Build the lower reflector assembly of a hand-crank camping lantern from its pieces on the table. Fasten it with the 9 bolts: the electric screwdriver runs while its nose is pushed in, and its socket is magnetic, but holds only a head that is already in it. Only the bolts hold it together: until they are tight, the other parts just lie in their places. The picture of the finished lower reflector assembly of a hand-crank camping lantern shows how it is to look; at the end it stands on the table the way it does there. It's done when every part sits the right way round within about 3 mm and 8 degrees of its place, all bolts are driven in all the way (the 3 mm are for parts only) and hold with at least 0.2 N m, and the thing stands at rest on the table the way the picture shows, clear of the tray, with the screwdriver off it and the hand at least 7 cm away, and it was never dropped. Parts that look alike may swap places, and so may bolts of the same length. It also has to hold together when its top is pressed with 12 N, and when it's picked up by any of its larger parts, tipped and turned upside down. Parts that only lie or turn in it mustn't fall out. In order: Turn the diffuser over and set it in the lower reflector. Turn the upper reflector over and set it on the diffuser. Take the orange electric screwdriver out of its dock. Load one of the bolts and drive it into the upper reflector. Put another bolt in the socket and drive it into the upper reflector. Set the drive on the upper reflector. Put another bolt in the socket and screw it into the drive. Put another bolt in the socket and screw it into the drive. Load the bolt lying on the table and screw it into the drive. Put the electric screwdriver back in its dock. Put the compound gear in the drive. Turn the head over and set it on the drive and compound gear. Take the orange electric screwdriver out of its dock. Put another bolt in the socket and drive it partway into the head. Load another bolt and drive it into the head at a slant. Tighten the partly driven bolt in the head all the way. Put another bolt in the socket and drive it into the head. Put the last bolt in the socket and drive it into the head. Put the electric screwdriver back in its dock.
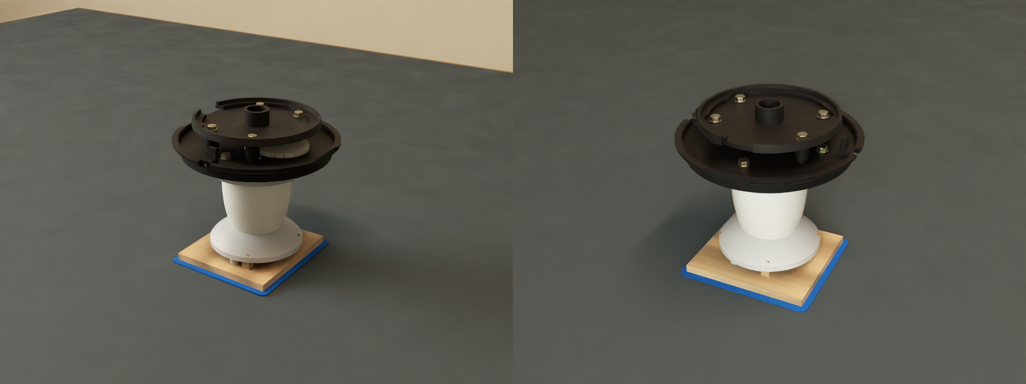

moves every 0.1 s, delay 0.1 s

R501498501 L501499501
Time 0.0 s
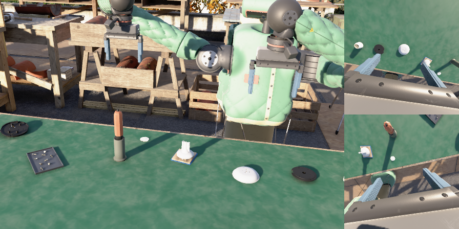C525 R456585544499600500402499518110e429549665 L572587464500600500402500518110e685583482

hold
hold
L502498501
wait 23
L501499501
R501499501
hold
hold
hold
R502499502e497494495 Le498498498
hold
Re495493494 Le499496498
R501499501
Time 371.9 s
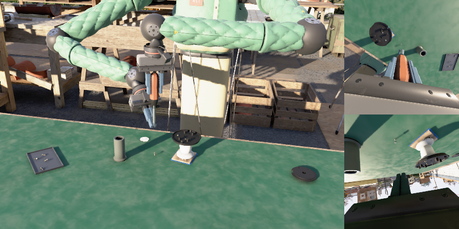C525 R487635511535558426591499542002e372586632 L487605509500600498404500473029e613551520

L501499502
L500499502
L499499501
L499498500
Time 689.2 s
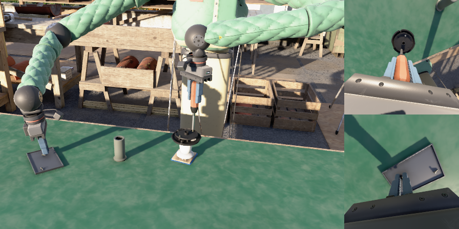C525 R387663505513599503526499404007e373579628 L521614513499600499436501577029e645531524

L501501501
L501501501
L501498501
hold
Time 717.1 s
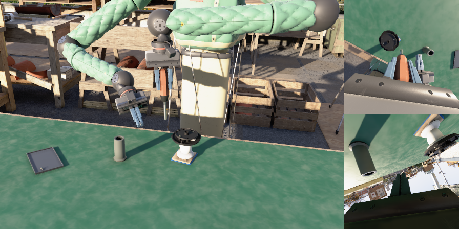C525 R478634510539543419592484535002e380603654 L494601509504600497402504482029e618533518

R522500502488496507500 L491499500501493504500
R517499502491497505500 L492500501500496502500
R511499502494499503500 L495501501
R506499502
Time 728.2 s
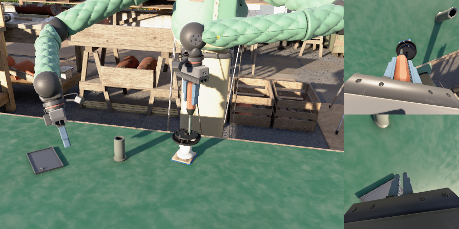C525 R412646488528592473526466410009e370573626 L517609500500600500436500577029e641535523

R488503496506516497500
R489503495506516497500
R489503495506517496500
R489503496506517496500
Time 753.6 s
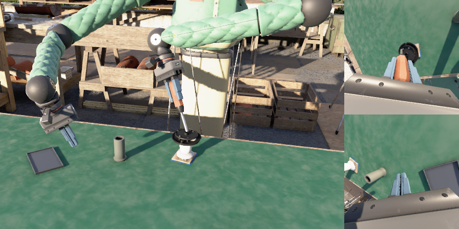C525 R422643491541591502413540473002e379578614 L507613511530587460444549566029e611528517

R528489509513512495500 L498494500500494504500
R527490509513512496500 L496493500501490507500
R527492510513511496500 L495492500501488509500
R528493510514511496500 L495491500501487509500
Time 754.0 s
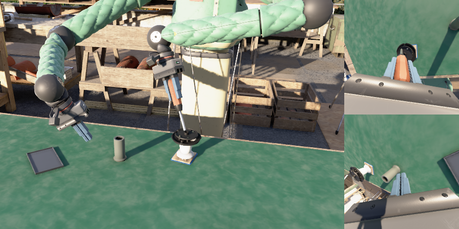C525 R434640494549586512413549498002e382580612 L504610511526590466431543558029e613531518

R527493510514511497500 L495491499501486509500
R527492510514511497500e511504487 L495491498501485509500
R527493510514511497500 L495492499502485509500
R527493509515510498500 L495491499502485509500e502509501
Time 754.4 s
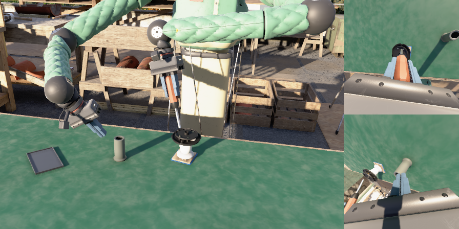C525 R446637498556580521417551523002e384582609 L502608510521594473415531542029e615535518

R527493509515510498500 L495491499502485508500
R526494509515510498500 L495491499503485508500
R526495510515509499500 L495492499503485508500
R526495509516509499500 L495492498503485507500
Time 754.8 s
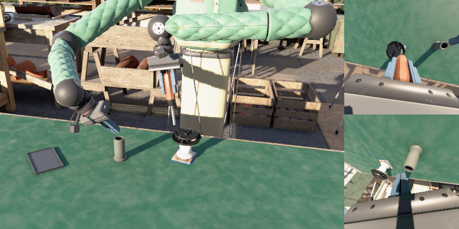C525 R458635502561573530424545546002e388585607 L499605509514597482404518522029e617539519

R526496509516509500500 L495491498503485507500
R526497510516508500500 L495492499503485507500
R527497511516508500500 L494493499504484506500e498509501
R526498510516508501500 L495493499504484506500
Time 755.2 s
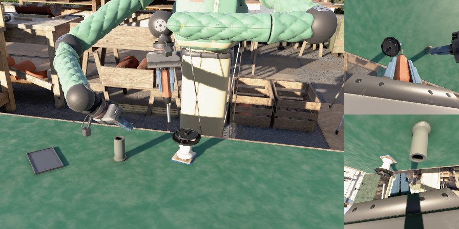C525 R469634506566564539431531566002e392588604 L497602509508599490400508499029e618542519

R526499509517507501500e517506487 L494493499504485506500
R527500508517507501500 L494495499504486505500
R526500507516507501500 L492496500504488504500
R522501507514506501500 L492498501503491503500
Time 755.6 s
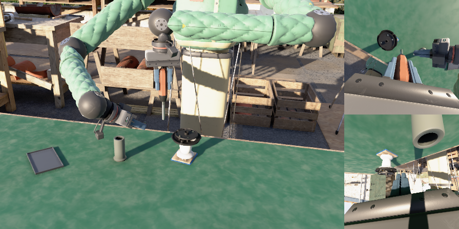C525 R480634509570554547439512578002e396591601 L493601508502600497402501478029e618545520

R518500506512504501500 L492499502501495502500
R512500505508503501500 L494500502500498501500
R507499504504502501500 L497500502
hold
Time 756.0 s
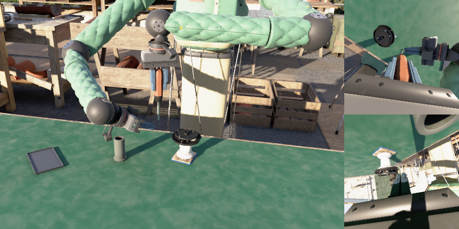C525 R485635511572548550443501582002e399593600 L490602508500600499404500473029e616547520

hold
hold
L501498501
hold
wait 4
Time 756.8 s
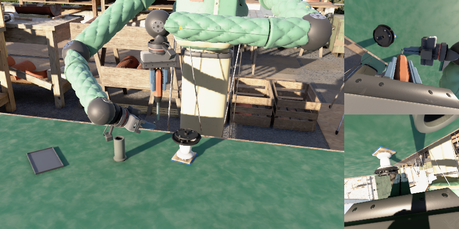C525 R486635511572548550443500582002e399593600 L490602508500600499404500474029e616547520

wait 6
L501498502
L500498502
L499499502
L498499502
L497499502
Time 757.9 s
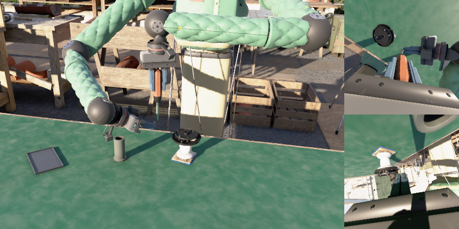C525 R486635511572548550443500582002e399593600 L489602509500600499404500474029e615547520

L497499502
L497500502
L497500502
L498500502
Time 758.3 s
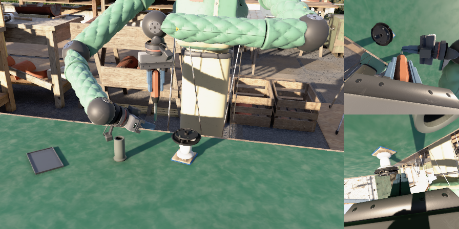C525 R486635511572548550443500582002e399593600 L487603509500600499404500474029e613548520

L499500501
L500501501
L501502501
L502502501
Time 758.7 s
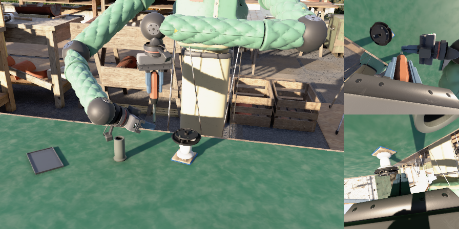C525 R486635511572548550443500582002e399593600 L487605509500600499404500474029e612549520

L501498501
R501497501 L501497501
hold
hold
hold
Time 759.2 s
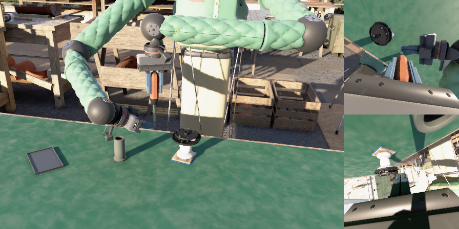C525 R486635511572548550443500582002e399593600 L487605509500600499404500474029e612549520

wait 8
L502498501
L503499501
hold
L501498503
L500497502
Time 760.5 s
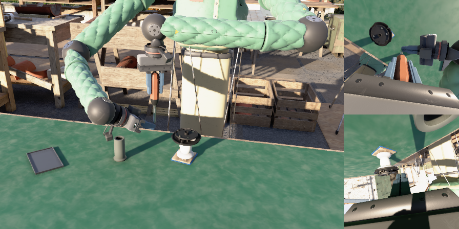C525 R486635511572548550443500582002e399593600 L487605509500600498404499473029e613549520

L499497501
L500498500
L501498500
L503498501
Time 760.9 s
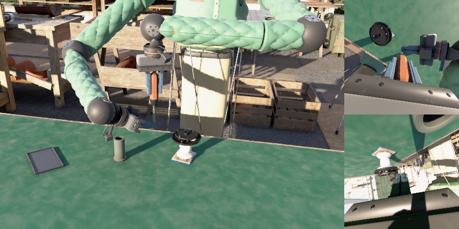C525 R485635511572548550443500582002e399593600 L487605509501600499404500474029e612549520

L503497502
L502497503
L501497503
L500498502501506500500
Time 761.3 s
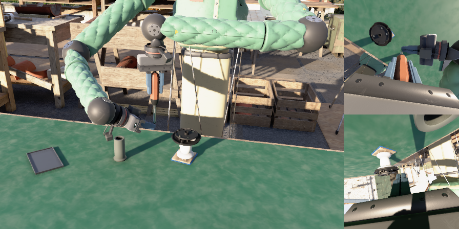C525 R486635511572548550443500582002e399593600 L487605509500600498404499474029e613549520

L499498501501513500500
L500497501501518500500
L502497501501519500500
L503497502501519500500
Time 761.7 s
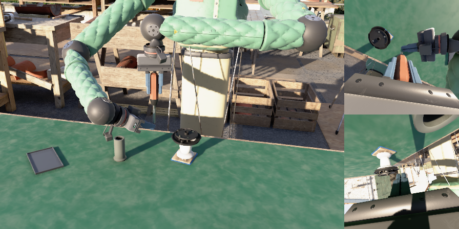C525 R486635511572548550443500582000e399593600 L486605509500600498400500497029e613548520

L502498502501519500500e498497499
L501498502501519500500
L501498502501519500500
L500498502500519500500
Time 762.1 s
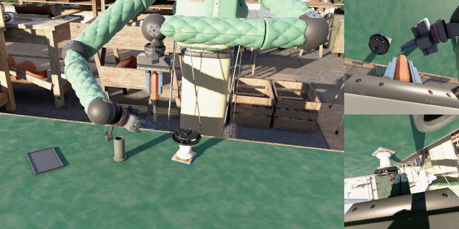C525 R486635511572548550443500582000e399593600 L486605509500600499404500526029e613546520

L500498501501519500500
L501497499500519500500
L502498501500497500500
hold
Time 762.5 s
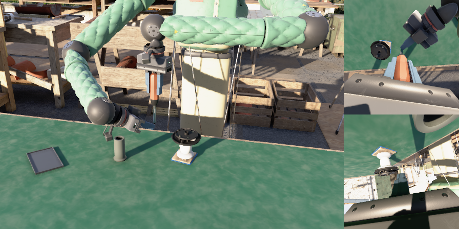C525 R486635511572548550443500582000e399593600 L486605510500600500409500541029e613546520

L501498502
hold
hold
hold
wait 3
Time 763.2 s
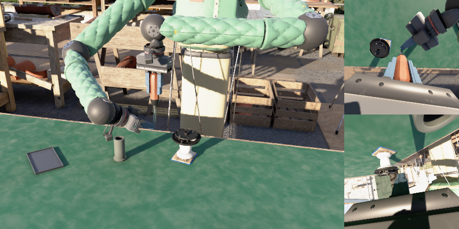C525 R486635511572548550443500582000e399593600 L486606510500600500407500538029e613547520

hold
hold
hold
hold
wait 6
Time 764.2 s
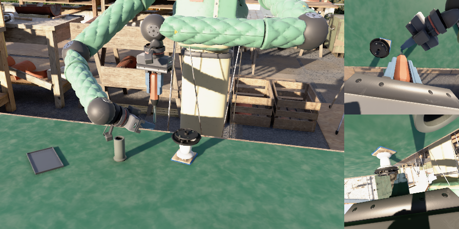C525 R486635511572548550443500582000e399593600 L486606510500600500407500538029e613547520

hold
hold
hold
hold
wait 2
